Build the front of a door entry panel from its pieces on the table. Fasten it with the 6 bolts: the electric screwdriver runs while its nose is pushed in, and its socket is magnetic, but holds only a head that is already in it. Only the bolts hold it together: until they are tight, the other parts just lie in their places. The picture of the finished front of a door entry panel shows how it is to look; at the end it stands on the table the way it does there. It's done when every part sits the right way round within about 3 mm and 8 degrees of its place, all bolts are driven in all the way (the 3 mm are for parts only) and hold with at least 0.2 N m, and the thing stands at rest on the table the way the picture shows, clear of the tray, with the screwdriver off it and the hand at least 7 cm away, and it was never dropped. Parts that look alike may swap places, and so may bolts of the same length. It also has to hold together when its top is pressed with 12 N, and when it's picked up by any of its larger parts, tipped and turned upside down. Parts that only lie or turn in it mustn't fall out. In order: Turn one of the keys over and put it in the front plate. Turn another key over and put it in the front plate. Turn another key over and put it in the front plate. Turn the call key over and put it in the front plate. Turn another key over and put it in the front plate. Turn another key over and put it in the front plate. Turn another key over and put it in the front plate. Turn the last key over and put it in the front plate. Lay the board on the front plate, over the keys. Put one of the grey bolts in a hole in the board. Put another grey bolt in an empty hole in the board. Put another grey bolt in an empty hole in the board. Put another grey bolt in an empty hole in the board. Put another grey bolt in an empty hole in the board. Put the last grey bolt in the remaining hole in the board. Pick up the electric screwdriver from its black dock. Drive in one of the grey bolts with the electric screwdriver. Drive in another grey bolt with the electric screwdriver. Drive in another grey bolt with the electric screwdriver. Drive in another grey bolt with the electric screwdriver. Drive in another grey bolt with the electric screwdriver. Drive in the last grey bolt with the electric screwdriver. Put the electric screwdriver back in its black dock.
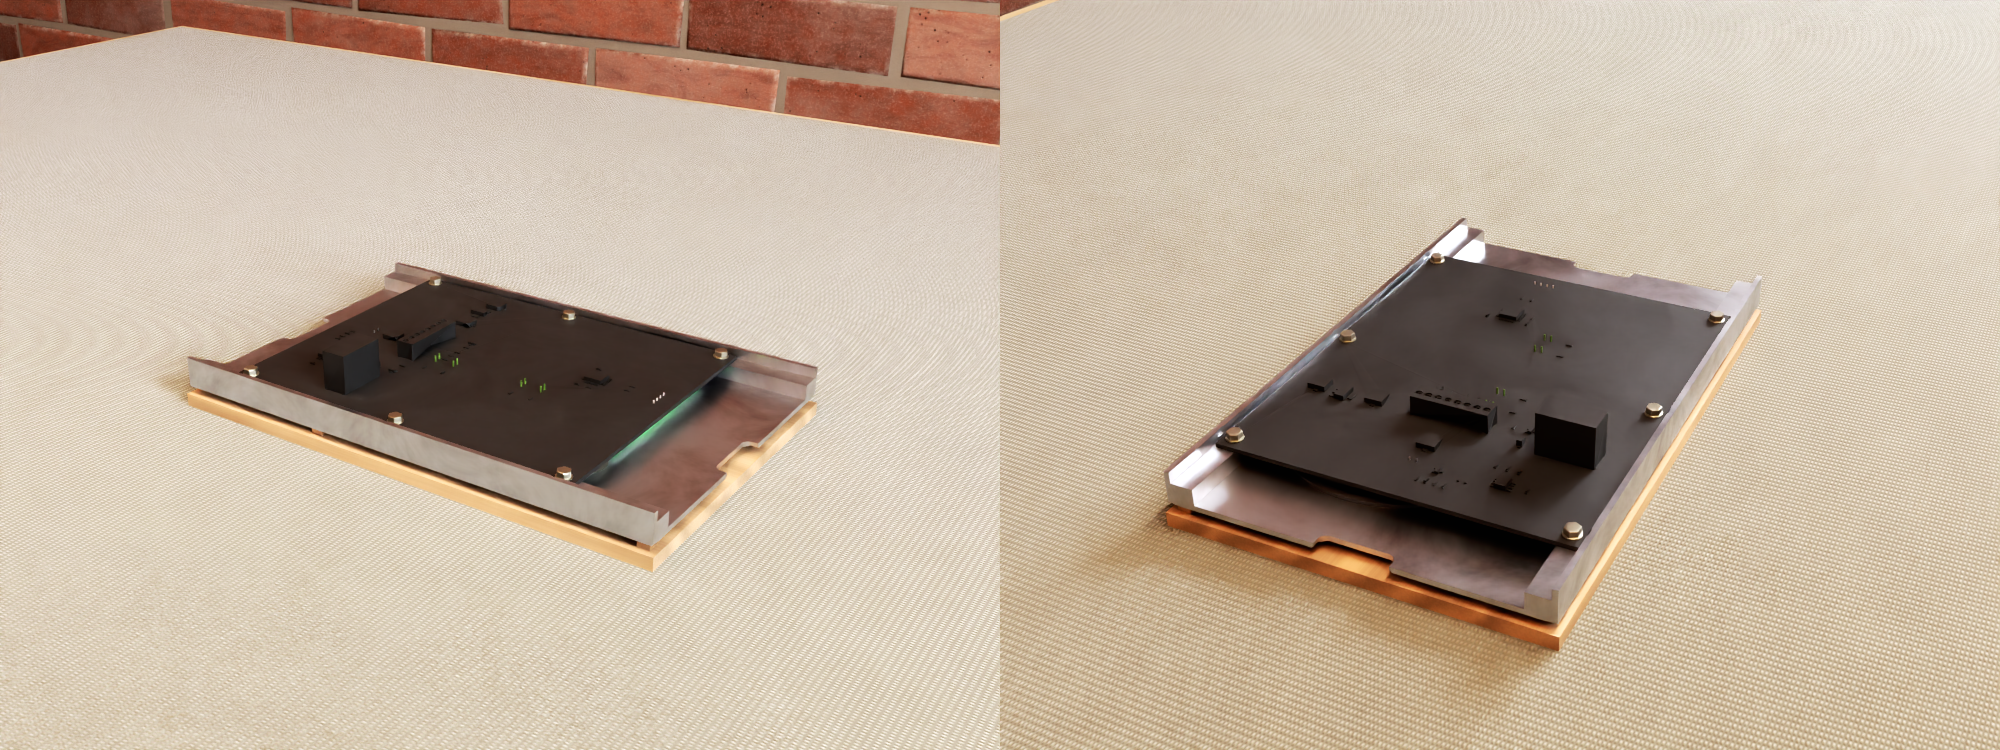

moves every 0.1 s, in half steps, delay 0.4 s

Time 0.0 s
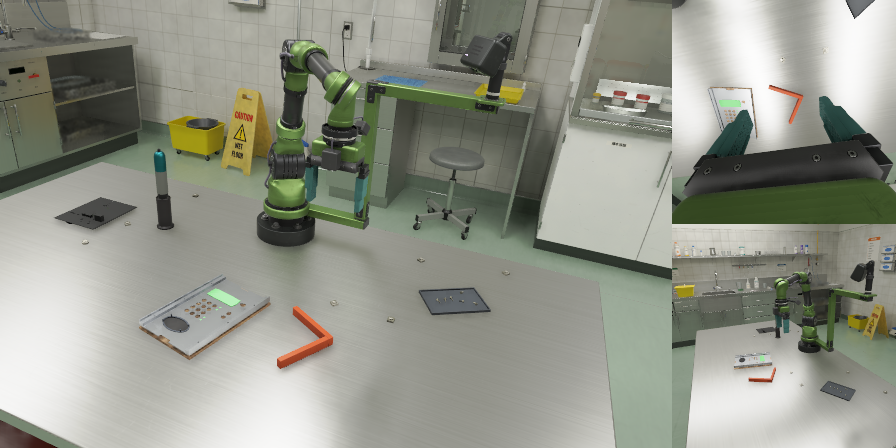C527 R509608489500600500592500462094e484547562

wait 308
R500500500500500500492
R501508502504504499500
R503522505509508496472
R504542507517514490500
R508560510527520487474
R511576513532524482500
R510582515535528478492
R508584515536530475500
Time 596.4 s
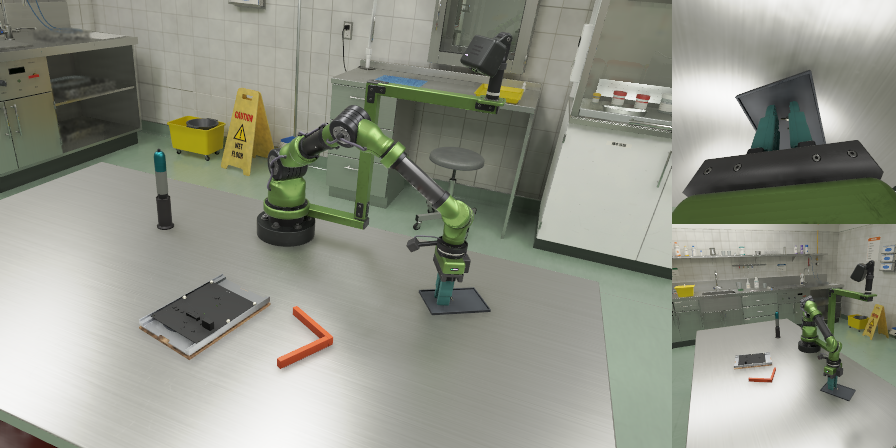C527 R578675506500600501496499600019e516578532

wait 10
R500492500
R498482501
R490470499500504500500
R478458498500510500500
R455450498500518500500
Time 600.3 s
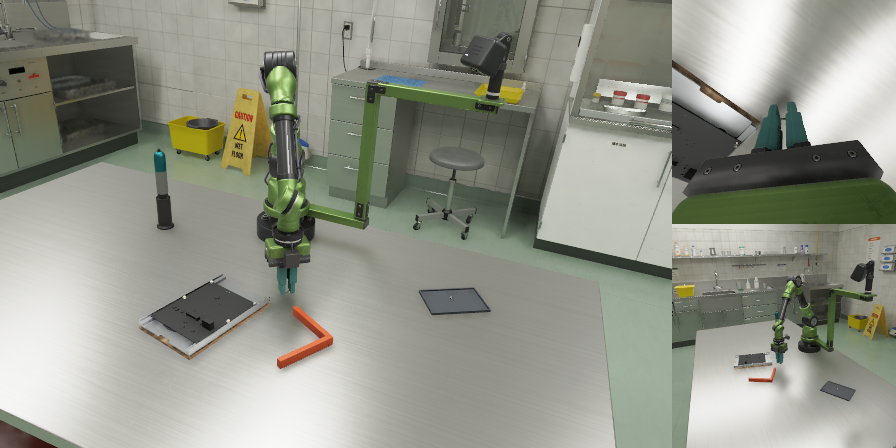C527 R484673502500600500595500533012e474553547

R501500498500500500507
hold
hold
hold
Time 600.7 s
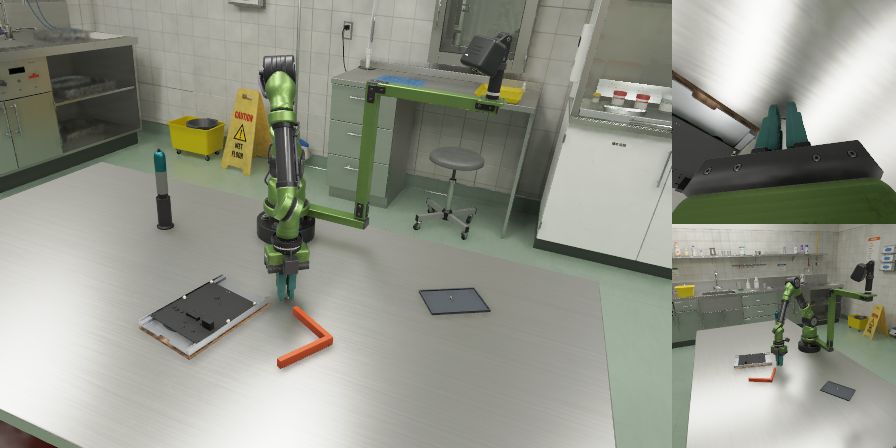C527 R484675502500600500595500533012e474554545

hold
R500496500
R499488502500500500505
R499480502
R500476500
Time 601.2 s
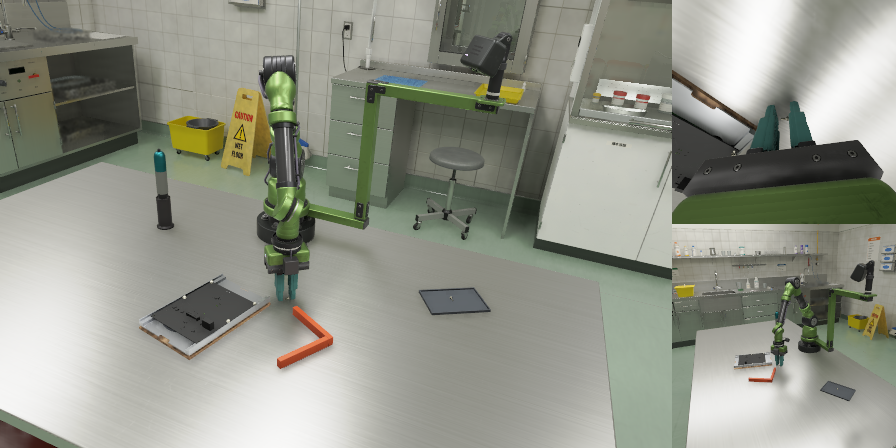C527 R484675502500600500595500533019e475554545

R500478500
R500484500
R500492500
hold
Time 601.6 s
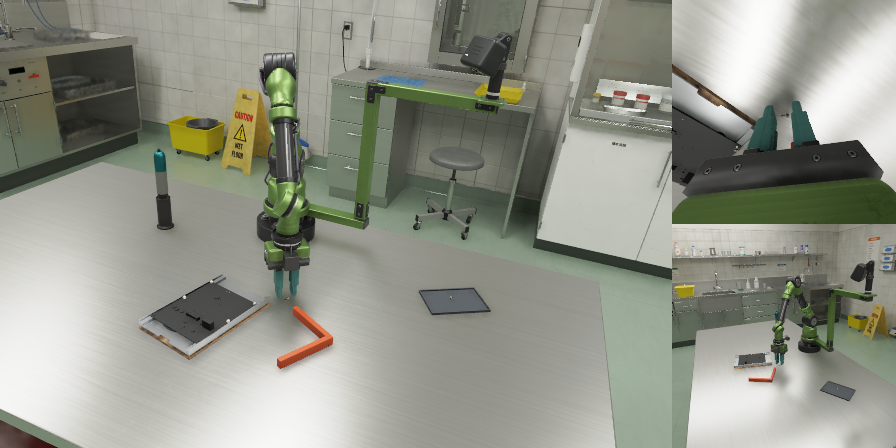C527 R485671502500600500595500533024e474552548

hold
R500500500
hold
hold
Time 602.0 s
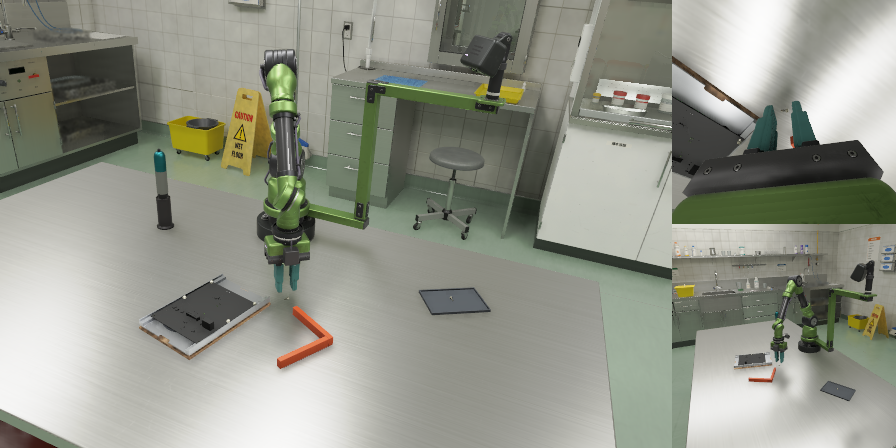C527 R485669502500600500595500533024e474552550

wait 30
R498498499504494501500
R498494499508488502500
R498492499514476508500
R496490499523460513500
R495492496530450519500
R495494495531444523500
R497494495529440529500
R499494496528438533500
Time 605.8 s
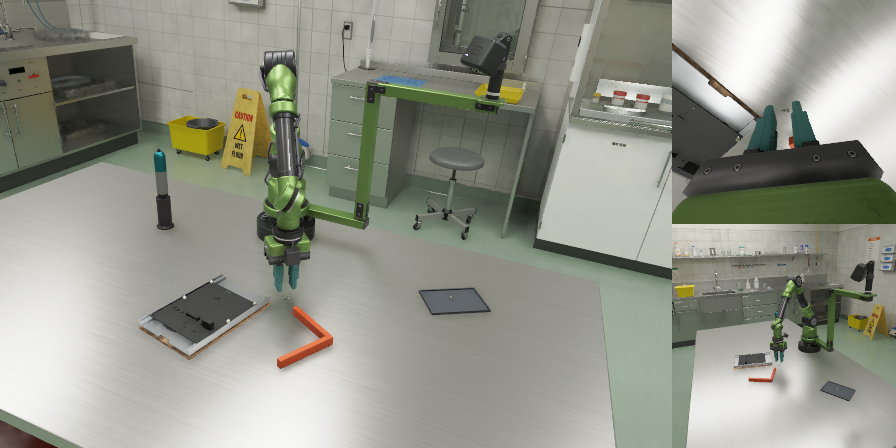C527 R484668502495600508589500546024e475553547

R499496496523440535500
R500498494519440538500
R500498494514440541500
R502498494509440542500
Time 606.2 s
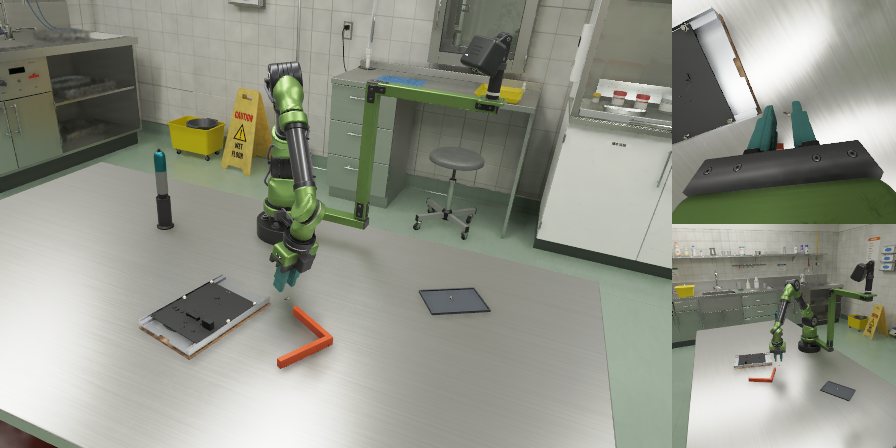C527 R483666501470592524561500579024e482559538

R503500497503440540500
R505500497499440541500
R505502497496448536500e553518504
R507508498494458529500
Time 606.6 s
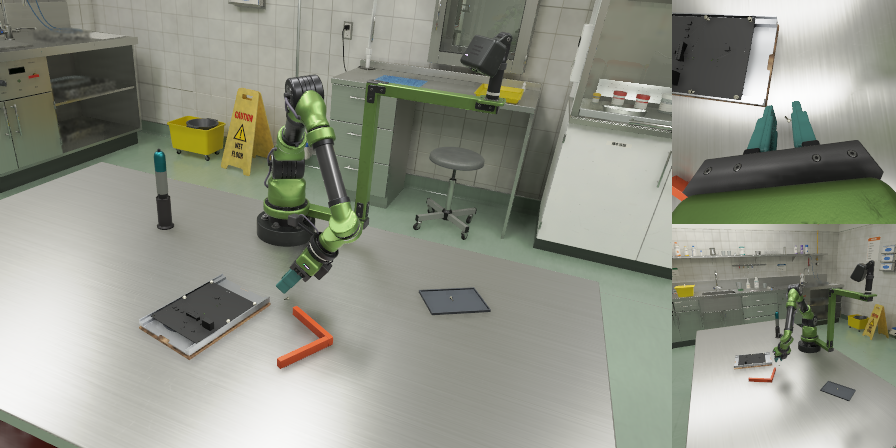C527 R483666500435575513519500598024e494564535

R504508499495472519500
R500508500497484510500e510512492
R500506500
hold
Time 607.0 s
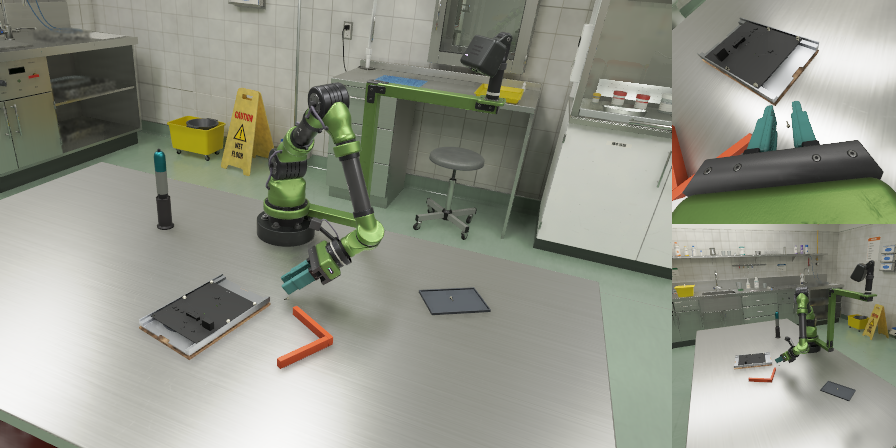C527 R484666499418554481478500597024e506568536

R500500500500500500500
hold
hold
hold
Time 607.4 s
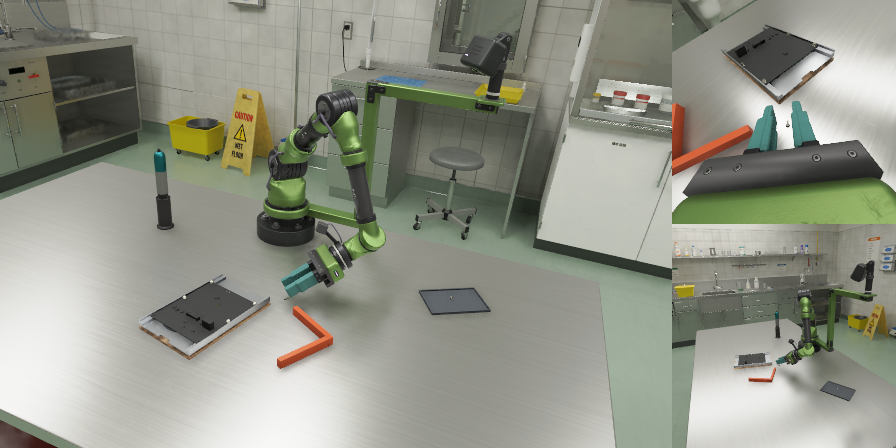C527 R484668499417547471467500595024e508569535

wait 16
R500502500500500500495
R502506501
R502512501500500500494
R502518501
R500520500500500500496
R499516502
R499512502
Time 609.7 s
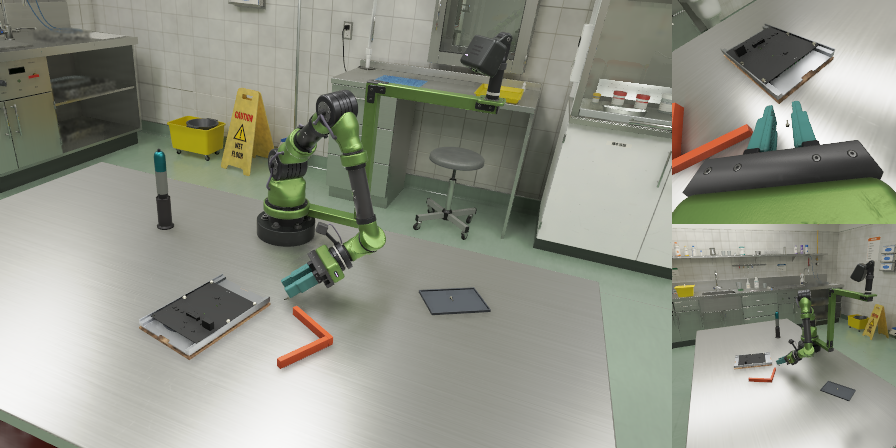C527 R485669499417547471467500595018e508570534

R500508500
R500504500
hold
hold
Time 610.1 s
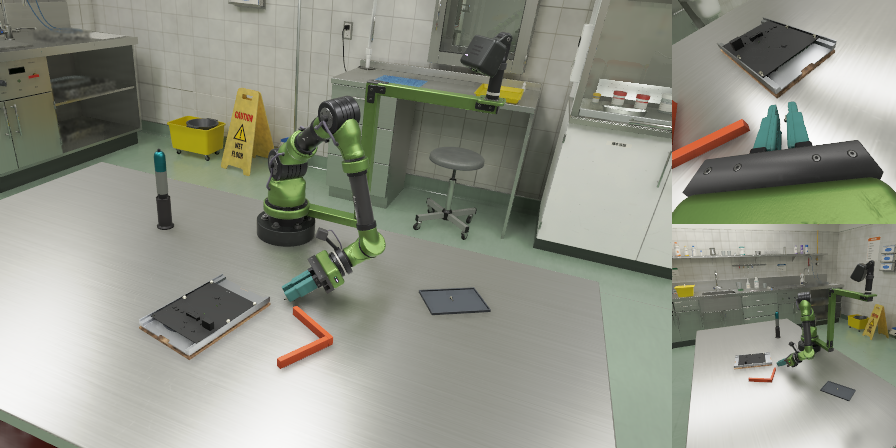C527 R485672499417547471467500595014e509573532

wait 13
R500502500
hold
hold
R500502500500500500495
hold
hold
hold
hold
R500502500501500498497
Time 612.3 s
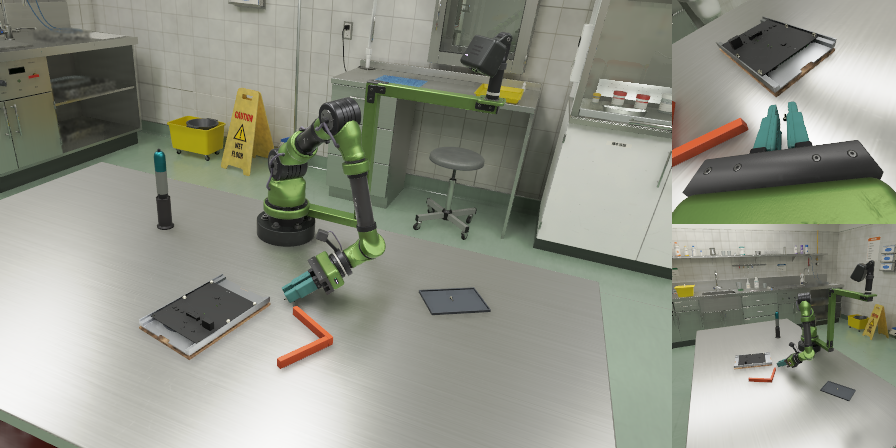C527 R485672499416547471467500595014e510573532

hold
hold
hold
R500502500500500500497
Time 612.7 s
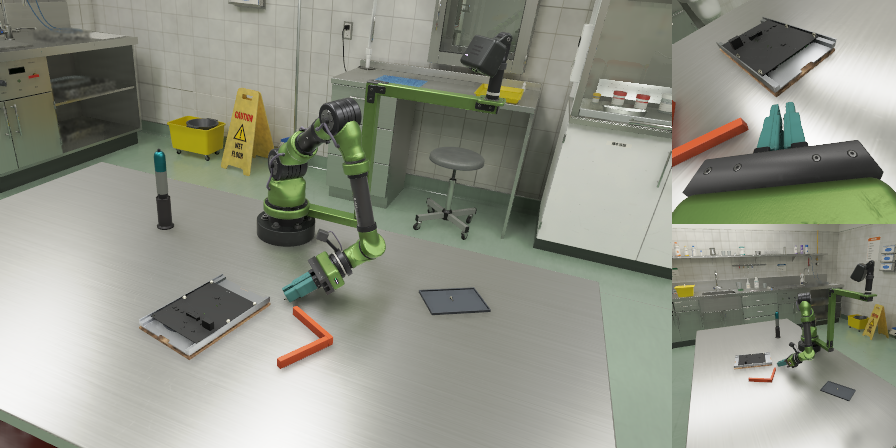C527 R485672499416547471467500595006e510573532

hold
hold
R500502500501500498504
hold
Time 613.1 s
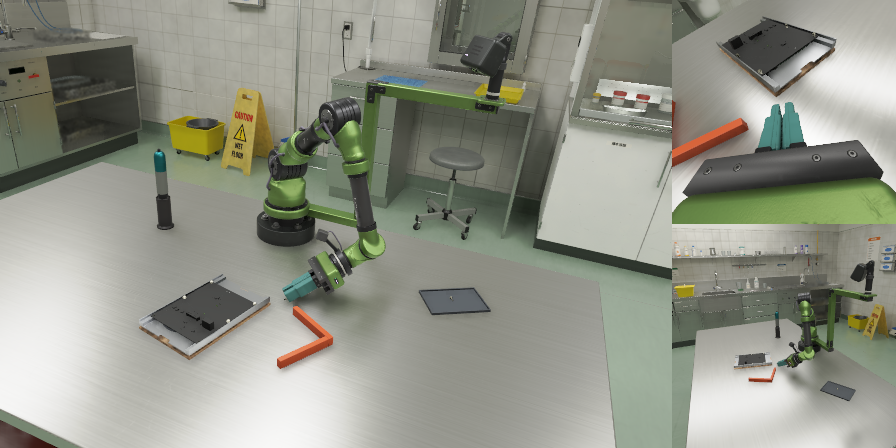C527 R485672499416547471468500595006e510573532

hold
hold
hold
hold
hold
